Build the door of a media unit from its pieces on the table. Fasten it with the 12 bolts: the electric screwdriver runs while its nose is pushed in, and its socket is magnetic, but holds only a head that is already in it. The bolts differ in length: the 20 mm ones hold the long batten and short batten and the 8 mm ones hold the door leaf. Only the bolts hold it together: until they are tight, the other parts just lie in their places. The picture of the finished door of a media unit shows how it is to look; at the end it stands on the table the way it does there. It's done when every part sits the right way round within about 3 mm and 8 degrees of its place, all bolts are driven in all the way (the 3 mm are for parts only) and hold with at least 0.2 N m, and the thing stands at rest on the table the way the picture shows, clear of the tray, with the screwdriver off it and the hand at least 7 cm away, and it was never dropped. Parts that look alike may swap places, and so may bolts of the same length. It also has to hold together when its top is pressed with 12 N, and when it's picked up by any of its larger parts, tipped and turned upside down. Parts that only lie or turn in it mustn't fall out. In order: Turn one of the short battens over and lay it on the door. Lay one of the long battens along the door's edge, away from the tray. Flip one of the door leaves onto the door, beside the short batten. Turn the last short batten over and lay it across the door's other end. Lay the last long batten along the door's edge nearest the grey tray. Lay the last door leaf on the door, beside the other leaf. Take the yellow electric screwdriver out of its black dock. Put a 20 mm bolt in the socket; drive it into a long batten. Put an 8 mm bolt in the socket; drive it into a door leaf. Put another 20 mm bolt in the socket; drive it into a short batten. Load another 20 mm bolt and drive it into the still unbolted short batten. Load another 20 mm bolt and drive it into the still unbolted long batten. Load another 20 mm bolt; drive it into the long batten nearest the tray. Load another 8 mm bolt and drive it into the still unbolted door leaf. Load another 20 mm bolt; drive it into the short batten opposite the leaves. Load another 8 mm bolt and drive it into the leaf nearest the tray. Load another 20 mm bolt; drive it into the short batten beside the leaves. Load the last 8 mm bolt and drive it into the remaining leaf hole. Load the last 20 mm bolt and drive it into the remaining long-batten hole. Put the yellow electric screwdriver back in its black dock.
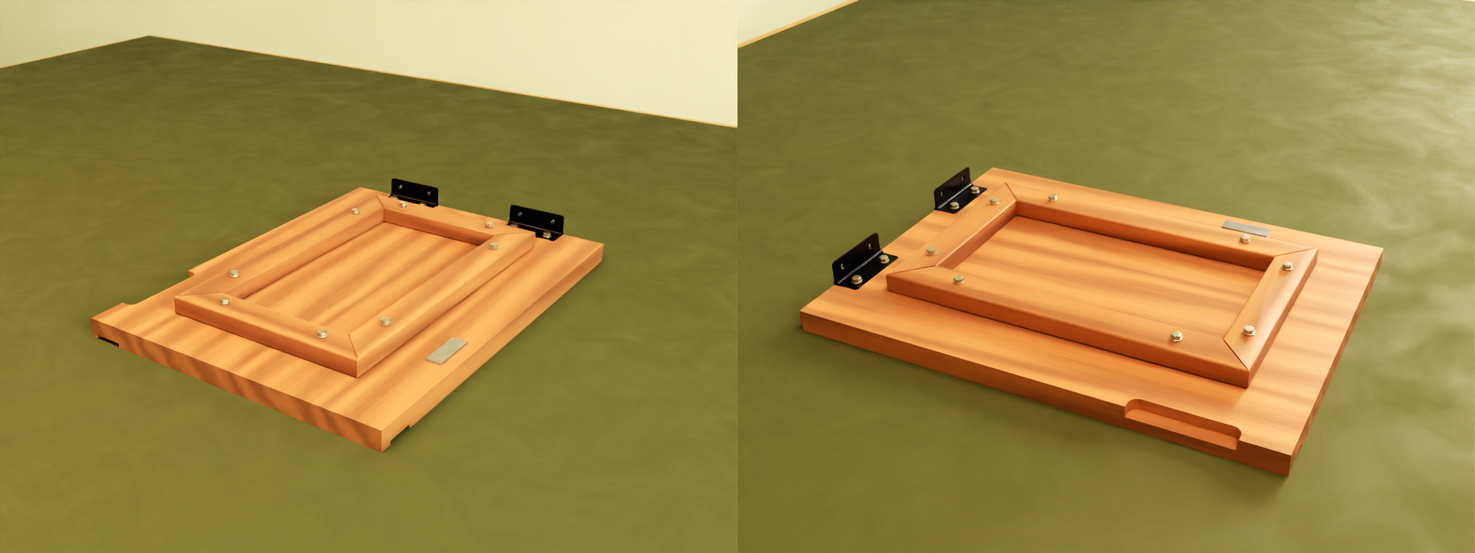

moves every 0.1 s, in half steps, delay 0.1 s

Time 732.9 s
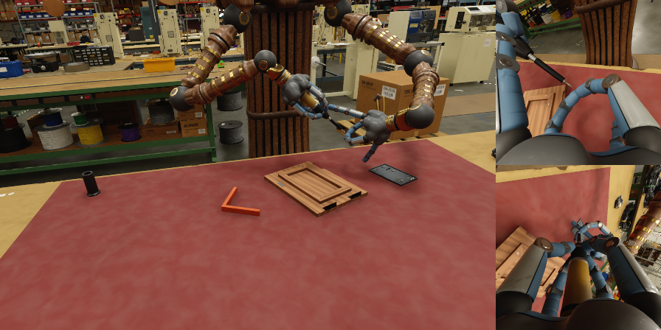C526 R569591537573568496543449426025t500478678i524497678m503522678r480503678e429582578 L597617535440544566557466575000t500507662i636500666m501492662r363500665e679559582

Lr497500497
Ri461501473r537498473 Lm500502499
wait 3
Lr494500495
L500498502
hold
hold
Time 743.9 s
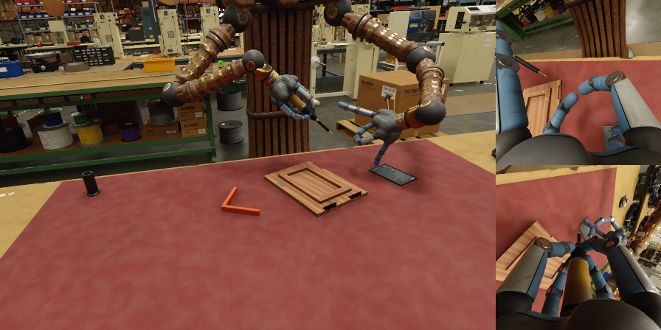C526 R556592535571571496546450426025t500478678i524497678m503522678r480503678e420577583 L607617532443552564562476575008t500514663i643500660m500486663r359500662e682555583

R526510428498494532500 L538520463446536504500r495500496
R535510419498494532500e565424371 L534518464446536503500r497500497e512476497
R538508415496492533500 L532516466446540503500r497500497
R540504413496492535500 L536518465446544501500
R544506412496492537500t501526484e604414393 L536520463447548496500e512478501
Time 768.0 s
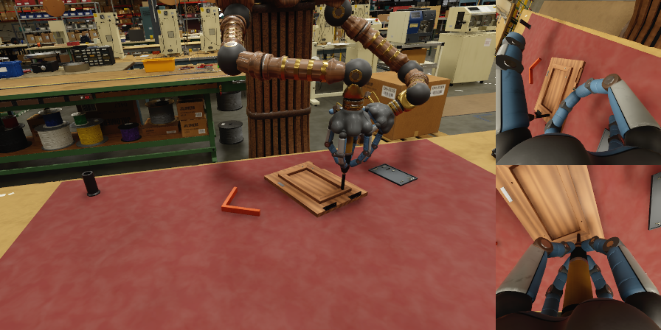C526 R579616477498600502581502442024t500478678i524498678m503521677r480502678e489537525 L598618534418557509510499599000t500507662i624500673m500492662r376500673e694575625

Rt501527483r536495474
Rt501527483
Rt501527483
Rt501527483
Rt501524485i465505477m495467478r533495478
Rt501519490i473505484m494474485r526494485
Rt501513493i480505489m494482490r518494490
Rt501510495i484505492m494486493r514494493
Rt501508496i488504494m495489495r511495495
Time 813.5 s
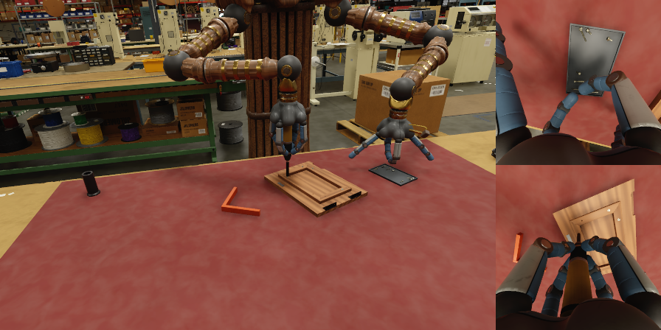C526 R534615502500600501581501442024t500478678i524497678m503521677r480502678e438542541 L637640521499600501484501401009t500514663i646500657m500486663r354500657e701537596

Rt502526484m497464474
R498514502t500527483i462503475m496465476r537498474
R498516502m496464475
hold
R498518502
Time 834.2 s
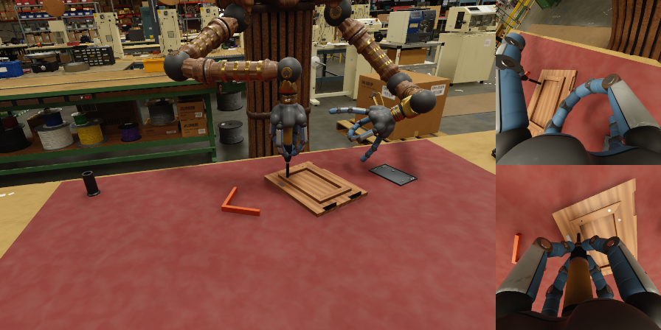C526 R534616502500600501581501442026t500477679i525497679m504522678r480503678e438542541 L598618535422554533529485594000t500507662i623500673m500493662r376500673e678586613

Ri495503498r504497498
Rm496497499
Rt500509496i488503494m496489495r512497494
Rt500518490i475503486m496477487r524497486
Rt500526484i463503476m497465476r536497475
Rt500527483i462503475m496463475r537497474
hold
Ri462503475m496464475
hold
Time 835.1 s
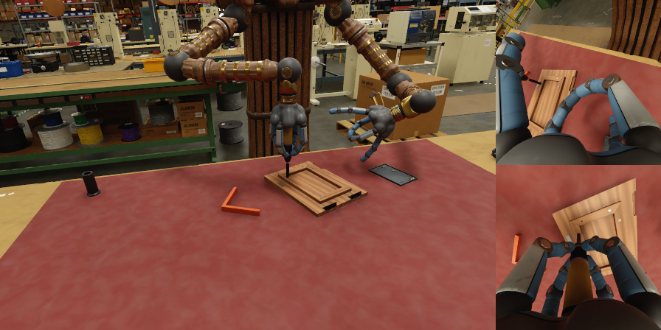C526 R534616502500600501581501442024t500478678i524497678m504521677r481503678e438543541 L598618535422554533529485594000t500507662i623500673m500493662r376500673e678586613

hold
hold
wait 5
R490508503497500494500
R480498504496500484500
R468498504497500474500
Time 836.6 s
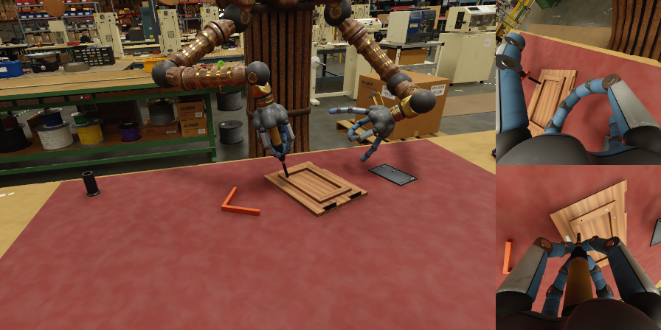C526 R525617503531595498577474442024t500478678i524497678m504522677r481504678e416556565 L598618535422554533529485594000t500507662i623500673m500492662r376500673e678586613

R480504502496500482500 Lt500498499
R488496501499500492500
R500482500500502498500
R512472503
R514474502
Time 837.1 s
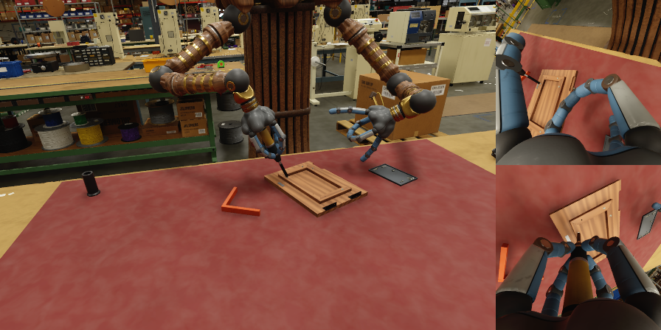C526 R522615503541591497573465442025t500478678i524497678m504522677r480503678e413558571 L598618534423554533529485594000t500507662i623500673m500492662r376500673e678587613

hold
hold
hold
hold
hold
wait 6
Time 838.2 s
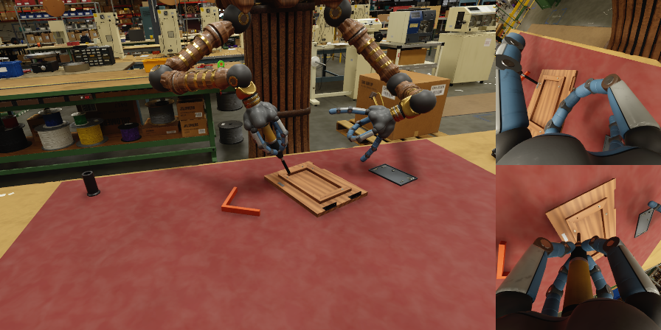C526 R524613503541591497573465442025t500478678i524497678m504522677r480503678e413558570 L598618534423554533529485594000t500507662i623500673m500492662r376500673e678587613

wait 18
Lm500504498
hold
hold
Lt500498498
hold
hold
hold
hold
hold
hold
hold
R500490504 L502498502504506500500
R501482506500500498500 L502498500508512501500
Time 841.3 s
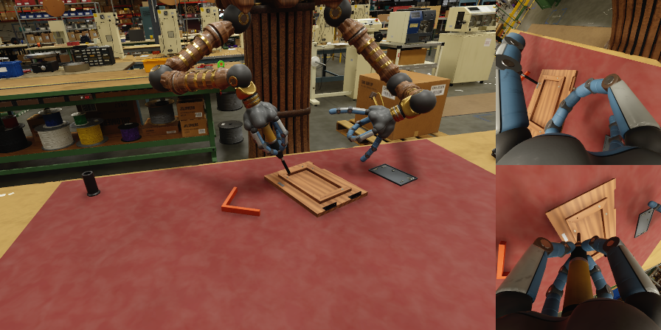C526 R524613503541591497573465442025t500478678i524497678m504522677r480503678e413558570 L598618535423554533530485594000t500507662i623500673m500493662r376500673e678587613

R506474513500502496500 L500500498512518501500
R513466527501504492500 L498500500514524498500e497454428
R521458544503506488500 L498500502514524498500e503442427
R529454559504508481500 L500498502512518499500e504444437
R535458572505510477500 L500498502508510499500
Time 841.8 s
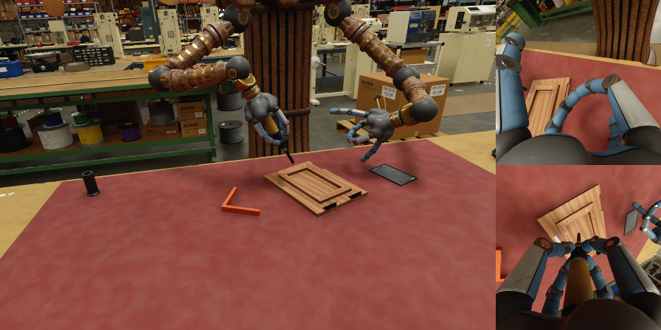C526 R528605510548588496568460439025t500478678i524497678m504522677r480503678e411559574 L598618535431549553547474585000t500507662i623500673m500493662r376500673e678577599

R538462580507512473500e493546559
R542466582509512473500
R544466579509512473500
R553470568507510477500
R561474555506508481500m497464475
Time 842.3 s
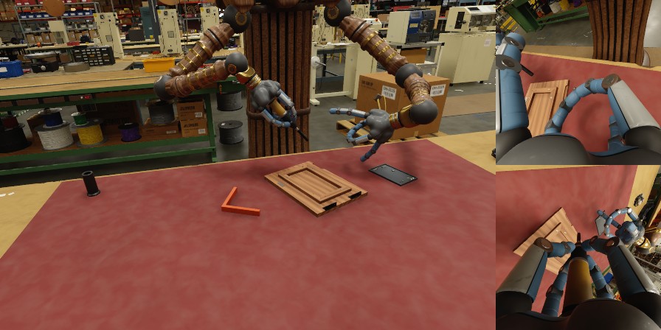C526 R541594532568573494548449428024t500478678i524497678m504522677r480503678e411574593 L598618535433548556549472583000t500507662i623500673m500493662r376500673e678574594

R571480540506504485500
R577484523505502489500r537496474
R578490511
R575494501500500498500
R562496499
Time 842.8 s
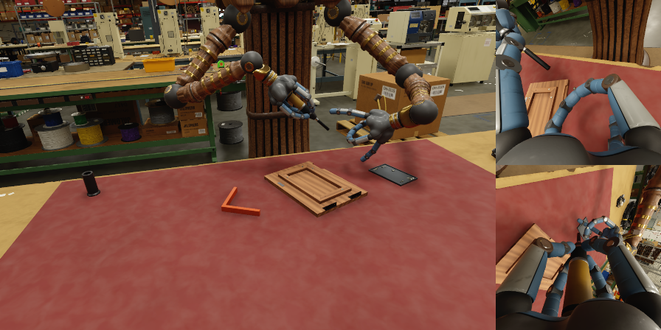C526 R559591538574568495542448426024t500478678i524497678m504522677r480503678e420581588 L598618535433548556549472583000t500507662i623500673m500493662r376500673e678574594

R548496498e534504462 L500498504
R530496500t500526484
R518496502
R508496501
hold
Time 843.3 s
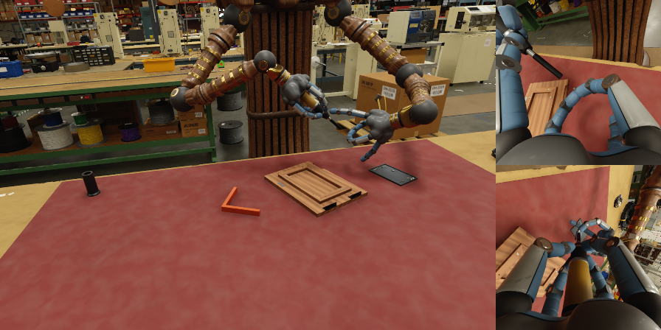C526 R570591537574567495542448426024t500478678i524497678m504522677r480503678e429583579 L598618535433548556549472583000t500507662i623500673m500493662r376500673e678574594

R498498502
hold
hold
hold
Ri462502474
hold
hold
hold
hold
hold
Rr537496473
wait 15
L496494502500502500500i501500500m501503498r499500500e503488488
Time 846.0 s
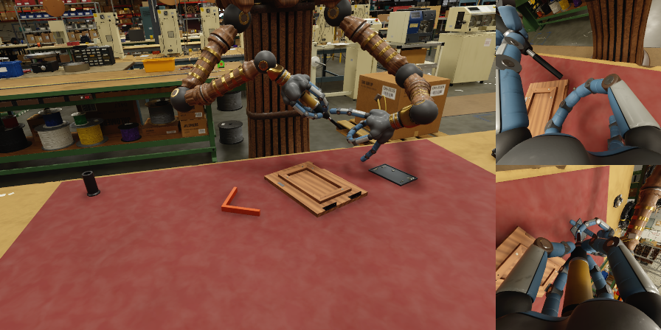C526 R570591537574567494542448426024t500478678i524497678m504521677r480503678e429583579 L598618535433548556549472583000t500507662i623500673m500493662r376500673e678574594

L490490503t500499499i502500499r498500499e506480485
L484484504i503500498r498500499e508472481
L480478504502502500500i503500498m500502498r497500498
L483480506i504500498r497500498
L484484504r497500498
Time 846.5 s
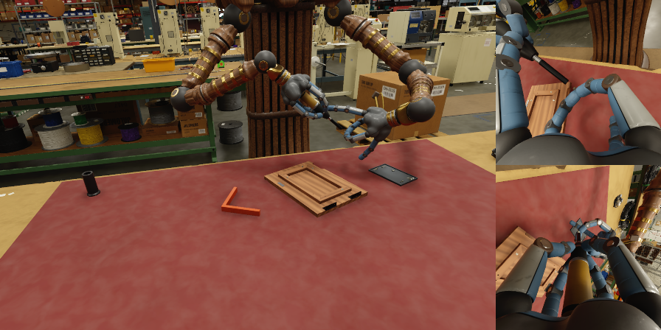C526 R570591537574567494542448426024t500478678i524497678m504521677r480503678e429583579 L596615535434548558550471582000t500507662i626500672m501493662r374500672e680569592

L490490503i502500499
L494492503i501500499r498500499
L496496502i501500499
L496498502i502500499
L496500502
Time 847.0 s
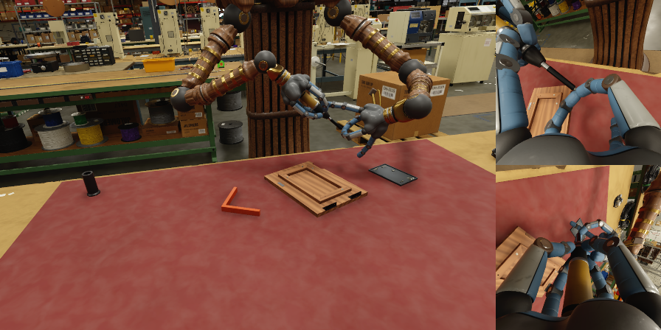C526 R570591537574567494542448426024t500478678i524497678m504521677r480503678e429583579 L593612536434547558550471581000t500507662i630500670m500492662r370500669e679569591

L496500502r499500500
hold
L498498502
L496496502r499500499
L496494502500502500500r498500498
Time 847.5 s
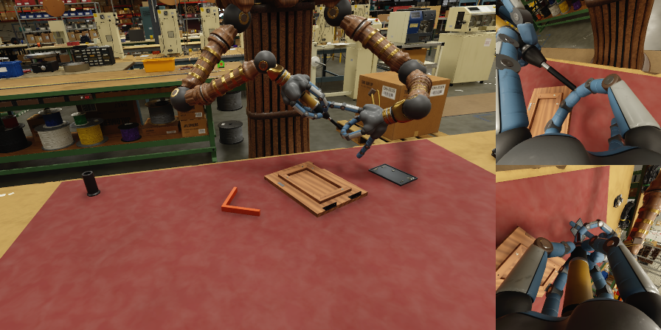C526 R570591537574567494542448426024t500478678i524497678m504521677r480503678e429583579 L592612536434547558550471581000t500507662i631500669m500492662r368500669e679569591

L496496502504506500500
L496498500506510499500r501500500
L496498500508514501500e479478458
L498498500508512501500e483470456
L500498502500500500500m501502499e510476487
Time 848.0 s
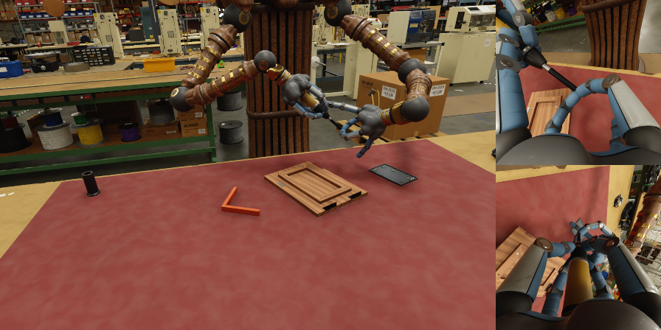C526 R570591537574567494542448426024t500478678i524497678m504521677r480503678e429583579 L592612536438545564556468576000t500507662i631500669m500492662r369500668e676567586

L501498506488484499500
L503496508482474500500
L501494508482472502500e540516564
L500496504492486501500
L498500500502502500500
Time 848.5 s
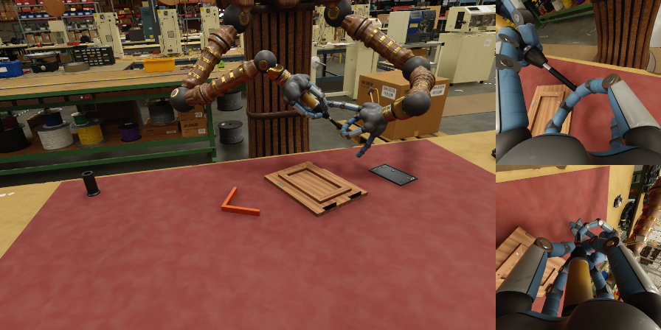C526 R570591537574567494542448426024t500478678i524497678m504521677r480503678e429583579 L592612536430550551545475586000t500508662i631500669m500492662r369500669e685566594

L496502497508512501500
L496500498508514501500
L498498500506510499500
L498496504
hold
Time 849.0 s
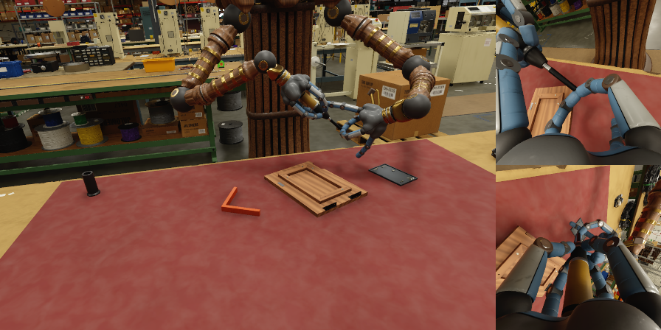C526 R570591537574567494542448426024t500478678i524497678m504521677r480503678e429583579 L592612535433547558550471582000t500508662i631500669m500492662r369500669e681565590

hold
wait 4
Li501500499r499500500
L500498502m502501499r498500499
L502500502i502500498r498500499
L504502502i502500498r498500499
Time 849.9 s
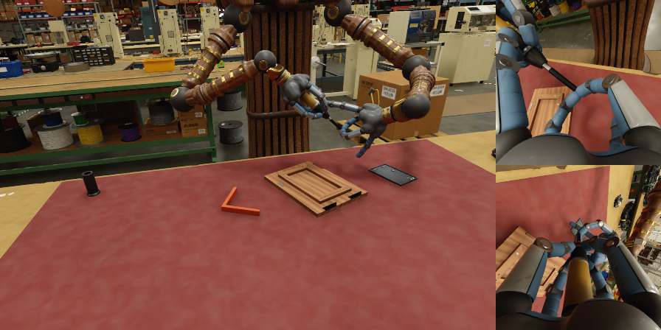C526 R570591537574567494542448426024t500478678i524497678m504521677r480503678e429583579 L592612536434547558550471581000t500508662i632500668m500492662r368500668e681565589

L508506501i503500498m501501499r498500499
L514508500r498500499
L520514498m499501499r499500499
L524520497r499500499
L520520500i501500500r499500499
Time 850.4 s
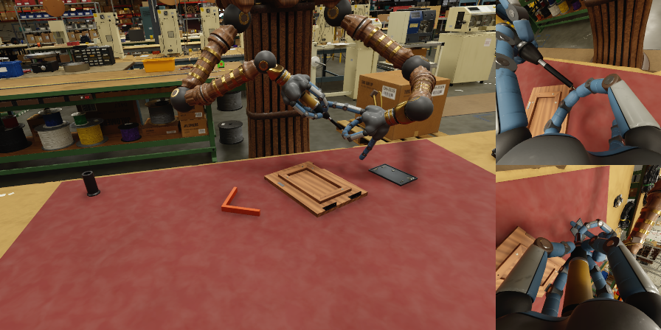C526 R570591537574567494542448426024t500478678i524497678m504521677r480503678e429583579 L595614535434547558551471581000t500507662i635500666m501491663r365500666e681565590

L514514502m499502499
L508508503
Li503500498
Li504500497
hold
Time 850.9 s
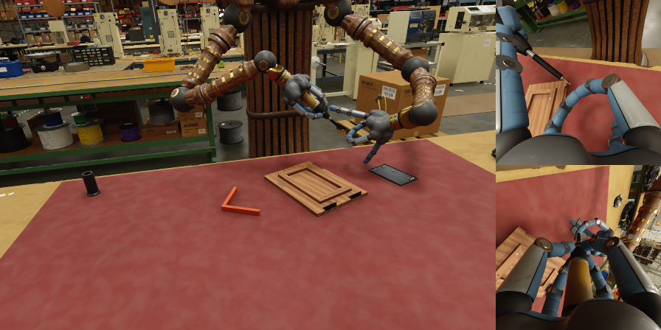C526 R570591537574567494542448426024t500478678i524497678m504521677r480503678e429583579 L598618535433547558551471581000t500507662i637500665m500493662r364500666e681566591

hold
hold
hold
hold
hold
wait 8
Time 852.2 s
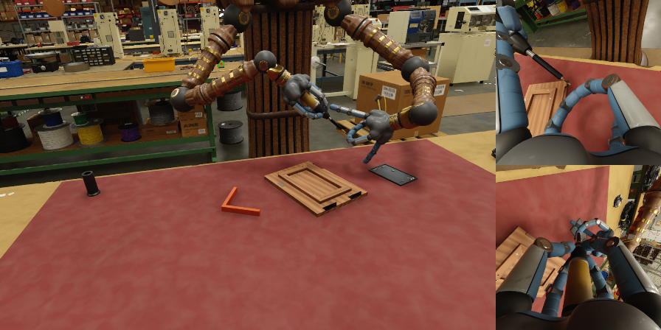C526 R570591537574567494542448426024t500478678i524497678m504521677r480503678e429583579 L598618535434547558551471581000t500507662i640500663m500493662r364500666e681566590

hold
hold
Rr537497473
hold
hold
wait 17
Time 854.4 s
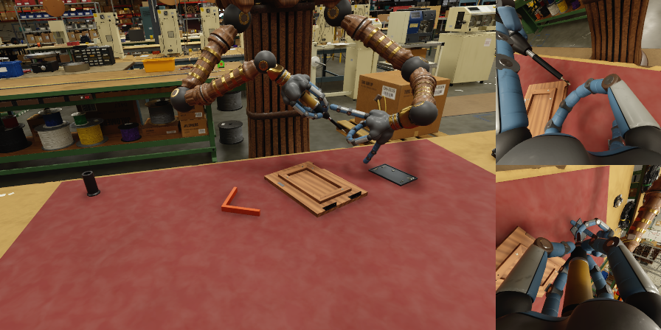C526 R570591537574567494542448426024t500478678i524497678m504521677r480503678e429583579 L598618535434547558551471581000t500507662i640500663m500493662r364500666e681566590

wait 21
Ri462503474
hold
hold
hold
hold
hold
hold
hold
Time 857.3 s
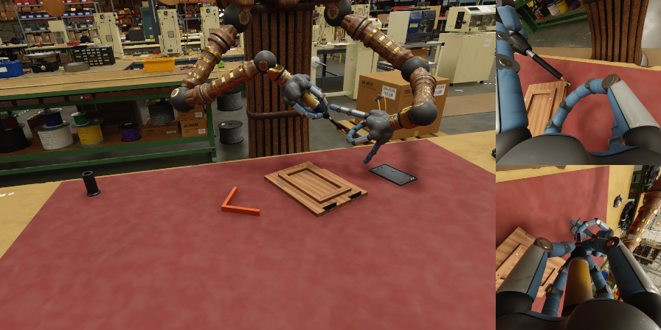C526 R570591537574567494542448426024t500478678i524497678m504521677r480503678e429583579 L598618535434547558551471581000t500507662i640500663m500493662r364500666e681566590

hold
Rt499526484
Rt499526484
Rt499526484
Rt499526484
Rt499526484
Rt499526484
Rt499526484
Rt499526484
Rt499526484
Rt499526484
Rt499526484
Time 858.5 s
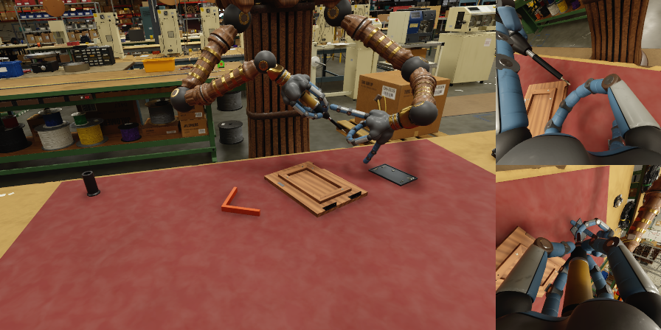C526 R570591537574567494542448426024t500478678i524497678m504521677r480503678e429583579 L598618535434547558551471581000t500507662i640500663m500493662r364500666e681566590

Rt499526484
Rt499526484
Rt499526484
Rt499526484
Rt499526484
Rt499526484
Rt499526484
Rt499526484
Rt499526484
Rt499526484
Rt499526484m497464476
Rt499526484
Rt499526484
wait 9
Rm497464475
hold
R496496502 L500498502r499500499
R488498503 L506496503t500502500i502500498m500499499r497500497
